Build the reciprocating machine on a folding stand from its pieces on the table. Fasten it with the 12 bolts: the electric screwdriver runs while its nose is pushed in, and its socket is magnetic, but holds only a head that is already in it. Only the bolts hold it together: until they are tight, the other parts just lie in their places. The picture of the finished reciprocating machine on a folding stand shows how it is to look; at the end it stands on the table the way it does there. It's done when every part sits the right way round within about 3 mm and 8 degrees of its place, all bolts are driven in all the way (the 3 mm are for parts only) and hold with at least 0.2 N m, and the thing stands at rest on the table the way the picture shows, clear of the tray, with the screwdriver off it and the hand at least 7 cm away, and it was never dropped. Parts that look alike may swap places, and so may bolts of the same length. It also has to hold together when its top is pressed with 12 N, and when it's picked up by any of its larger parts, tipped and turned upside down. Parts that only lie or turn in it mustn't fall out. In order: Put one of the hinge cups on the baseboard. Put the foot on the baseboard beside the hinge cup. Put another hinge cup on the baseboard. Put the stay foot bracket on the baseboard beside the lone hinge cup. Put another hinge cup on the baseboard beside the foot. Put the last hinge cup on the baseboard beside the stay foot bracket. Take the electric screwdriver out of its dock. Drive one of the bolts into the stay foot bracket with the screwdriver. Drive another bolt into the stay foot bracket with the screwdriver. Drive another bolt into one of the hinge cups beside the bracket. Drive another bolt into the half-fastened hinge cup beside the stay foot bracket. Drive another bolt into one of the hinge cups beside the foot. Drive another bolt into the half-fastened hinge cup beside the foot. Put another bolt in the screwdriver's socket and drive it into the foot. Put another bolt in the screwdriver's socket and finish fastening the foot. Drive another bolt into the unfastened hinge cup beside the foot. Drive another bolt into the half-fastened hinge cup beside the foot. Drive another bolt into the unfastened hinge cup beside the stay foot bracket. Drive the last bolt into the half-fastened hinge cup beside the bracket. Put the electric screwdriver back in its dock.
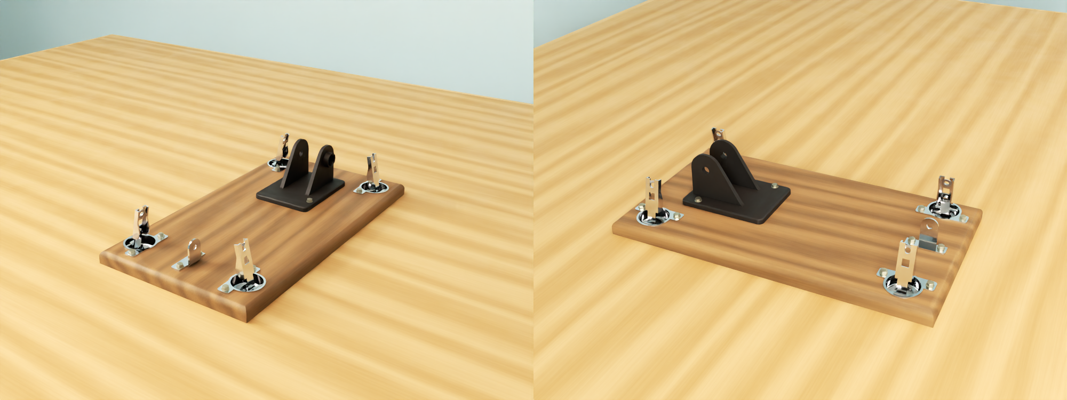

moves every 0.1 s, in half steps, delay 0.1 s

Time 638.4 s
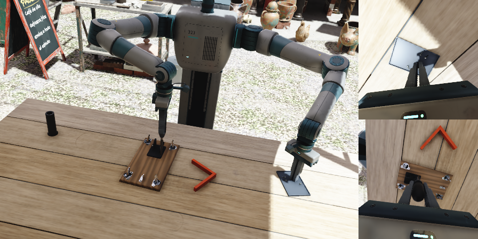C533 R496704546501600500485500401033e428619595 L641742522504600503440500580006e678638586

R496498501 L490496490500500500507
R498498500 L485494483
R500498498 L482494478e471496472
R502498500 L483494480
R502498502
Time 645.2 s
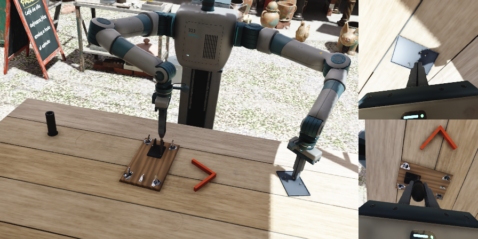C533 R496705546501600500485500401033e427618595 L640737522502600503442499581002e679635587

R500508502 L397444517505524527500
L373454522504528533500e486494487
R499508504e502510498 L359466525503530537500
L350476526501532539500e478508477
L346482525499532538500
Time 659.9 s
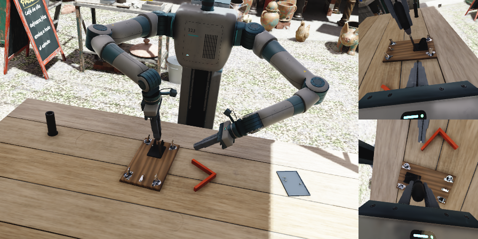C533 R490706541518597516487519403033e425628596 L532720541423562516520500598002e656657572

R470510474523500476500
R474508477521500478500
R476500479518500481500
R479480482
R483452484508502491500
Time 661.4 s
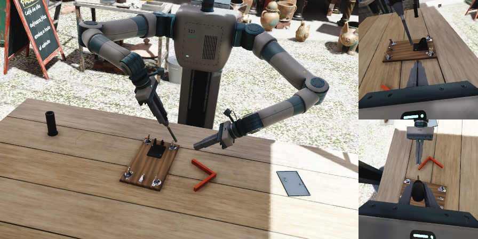C533 R500684541548587501480512403033e412623606 L532720541423562516520500598002e656658572

R566512527482510486500
R544520517
R525516509
R511510504
hold
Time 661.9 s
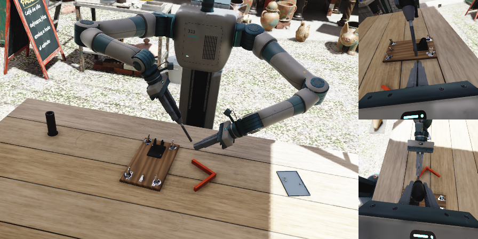C533 R511686545554584490475504403033e410626608 L532720541423562516520500598002e656658572

hold
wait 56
R502498502
R504502503
R506506501
R506510501
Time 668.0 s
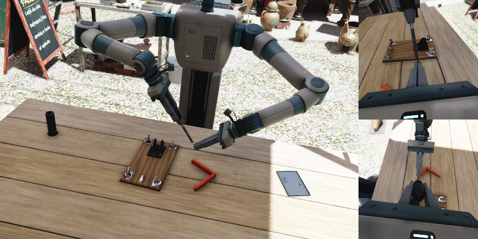C533 R511687545554583490475504403033e410626607 L532720541423562516520500598002e656658572

R506508501
R506504503
R506498503
R506496503
R506494501
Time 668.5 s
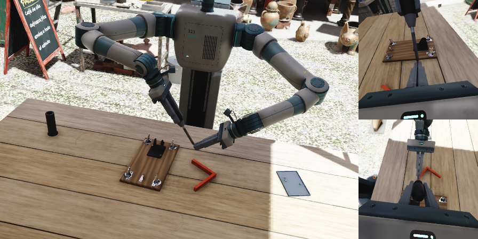C533 R513689545554583490475504403033e411627607 L532720541423562516520500598002e656658572

R508494502
R514490501500500508500
R525484499504500523500
R529482498504500529500
hold
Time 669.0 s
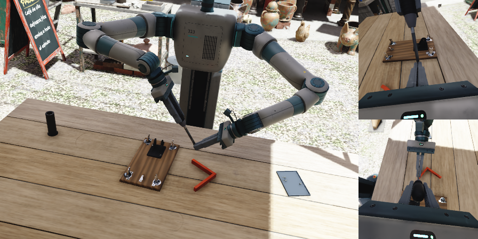C533 R515687544549587491475504403033e417622602 L532721541423562516520500598002e656658572

hold
hold
hold
R498496502
hold
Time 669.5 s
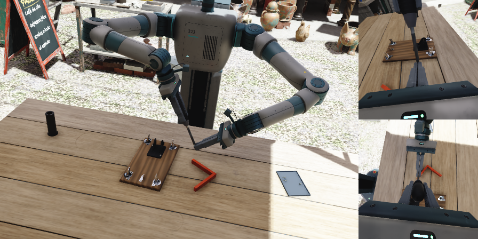C533 R517686544542590492475503403033e420619600 L532720541423562516520500598002e656658572

hold
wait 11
R499496504
R497494504
hold
hold
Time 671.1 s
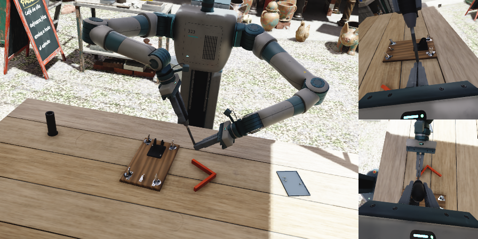C533 R517686544542590492475503403033e420619600 L532720541423562516520500598002e656658572

hold
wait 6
R495498503499500496500
R478504506497500483500
R464510509495500473500
R464514509495500475500
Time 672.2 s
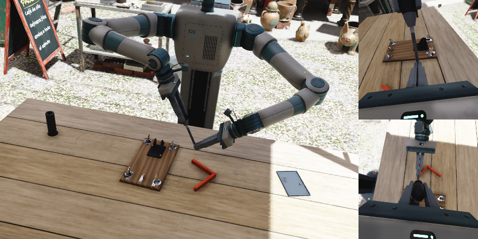C533 R516687544546588491475503403033e416623603 L532720541423562516520500598002e656658572

R478510508
R495506505
R504500501
R508496500
hold
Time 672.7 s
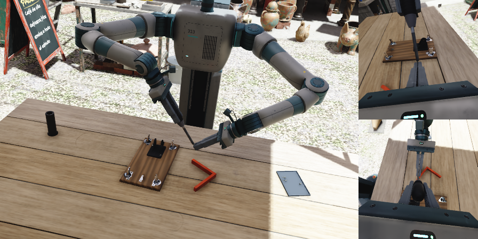C533 R513689545554584489475503403033e411627606 L532720541423562516520500598002e656658572

R504494501
R508492502500500502500
R518486500503500515500
R527480497505500527500
R525482497505500525500
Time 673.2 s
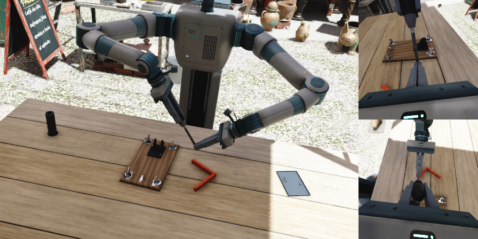C533 R515688544551586490475503403033e415624603 L532720541423562516520500598002e656658572

hold
hold
hold
hold
hold
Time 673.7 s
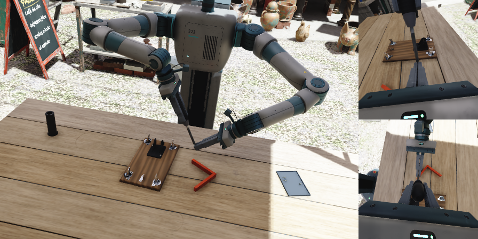C533 R517686544542590492475503403033e420620600 L532720541423562516520500598002e656658572

hold
hold
R500496502500502500500
R500496502513530498500e507488497
R500498502530568494500
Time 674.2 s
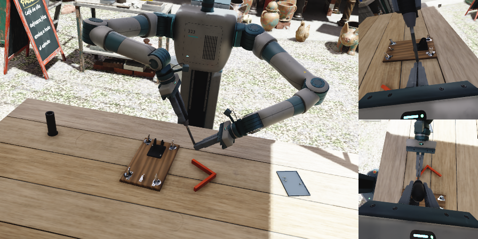C533 R517686544542590492474503403033e420619600 L532720541423562516520500598002e656658572

R500498502547604491500
R500498502555622490500e510466500
R500498502559630489500
R498498502559632489500 L500496502
R498498502547606491500
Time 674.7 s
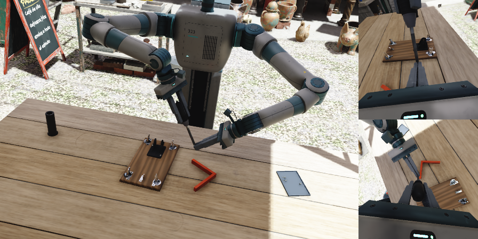C533 R517686544542591491420532449033e422613600 L532721541423562516520500598002e656658572

hold
R500498502513530498500
hold
R500496502502504500500
hold
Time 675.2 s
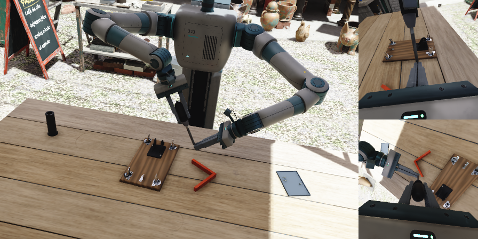C533 R517686544541591491409539487033e423610600 L532720541423562516520500598002e656658572

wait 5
R499496504
R497494504
hold
hold
hold
R500496502
hold
hold
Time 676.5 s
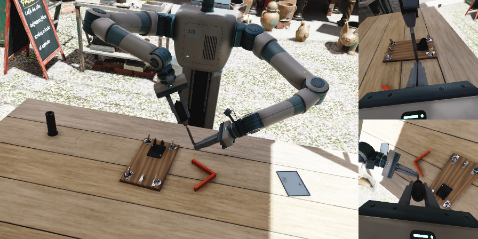C533 R517686544541591491409539488033e422610600 L532720541423562516520500598002e656658572

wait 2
R498496502500500498500
R485502505496500487500
R466506508495502473500e433552540
R464510509493502472500
R472510507496500479500
R489506506
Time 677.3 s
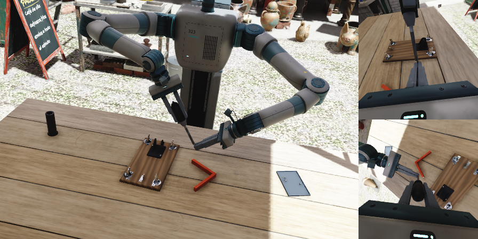C533 R513687544551585488414549487033e413617606 L532720541423562516520500598002e656658572

R502504502
R506498503
R506496503
R506494503
R506494503
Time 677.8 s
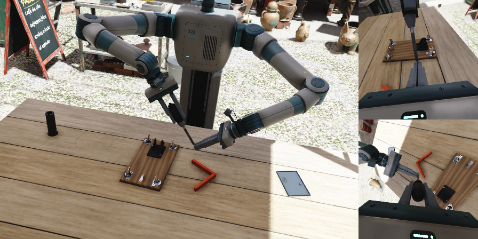C533 R513688544553584488415551487033e413618606 L532720541423562516520500598002e656658572

R514490501502500513500
R525484497505500525500
R525484497505500527500
R518488500
hold
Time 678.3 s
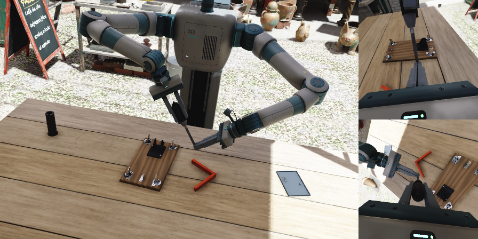C533 R516687544543590491410542488033e421611601 L532720541423562516520500598002e656658572

hold
hold
hold
hold
hold
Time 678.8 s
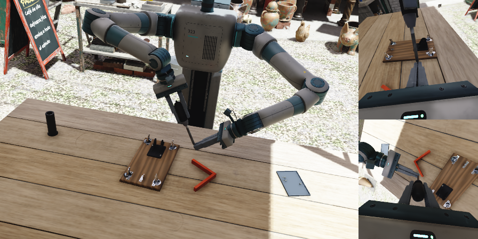C533 R517686544542590491409540488033e422610601 L532720541423562516520500598002e656658572

hold
R500496502493486503500
R501498504476448506500
R501498504460410508500e497528493
R503498505447384510500
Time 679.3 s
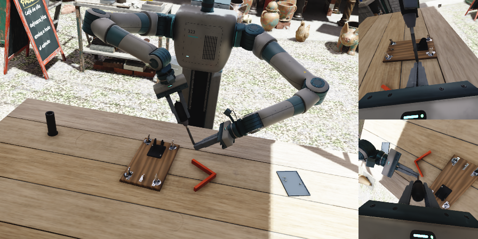C533 R517686544541591491411537473033e422612600 L532720541423562516520500598002e656658572

R501498506443372511500
R503496507439368510500
R501496506447380508500
R501496504464416505500
hold
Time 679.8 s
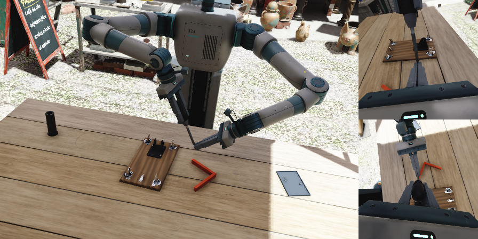C533 R517686544542591491463508408033e420619600 L532720541423562516520500598002e656658572

hold
hold
hold
hold
hold
hold
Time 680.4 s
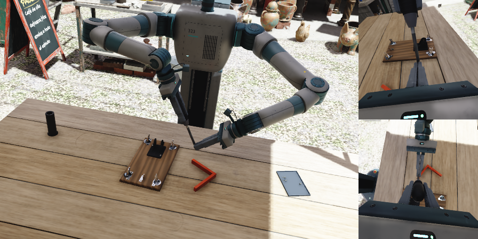C533 R517686544542590492475503403033e420620600 L532720541423562516520500598002e656658572

hold
R485502505496500489500
R466506506493500474500e439546543
R460508506494500470500
R471508504
R489504504
R502502502
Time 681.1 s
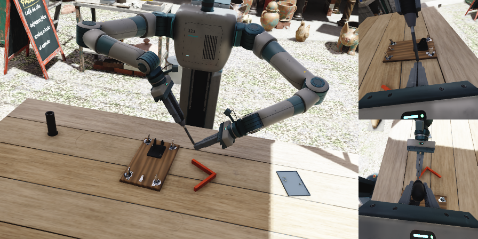C533 R512688545553584490475504403033e411627606 L532720541423562516520500598002e656658572

R508498502
R506496501
R504494501
R504492501
R512488500502500509500
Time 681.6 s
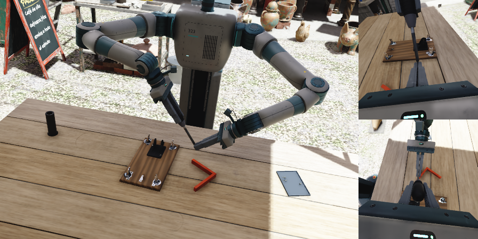C533 R514688545554584490475504403033e412627606 L532720541423562516520500598002e656658572

R525484499504500523500
R527484497505500527500
R520488500 L502500502
hold
hold
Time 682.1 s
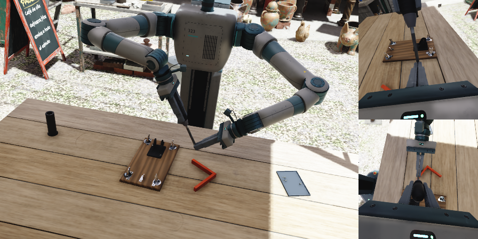C533 R518686544543590492475503403033e420620600 L532720541423562516520500598002e656658572

hold
hold
L500496502
hold
hold
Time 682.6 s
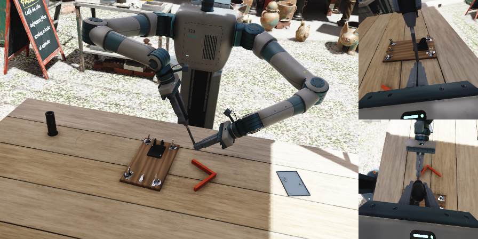C533 R517686544543590492475503403033e420619600 L532720541423562516520500598002e656658572

hold
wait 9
R493498503499500496500
R474502507495500483500
R461508511493502472500
R464510509
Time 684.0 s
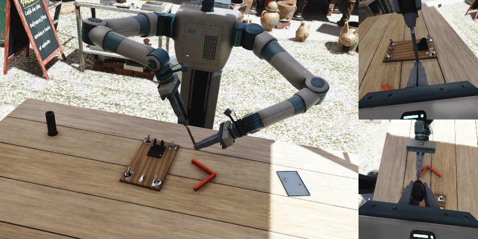C533 R516687544546588491475503403033e415623603 L532720541423562516520500598002e656658572

R480508508497500485500
R495502503
R506498501
R508494500
R506494501
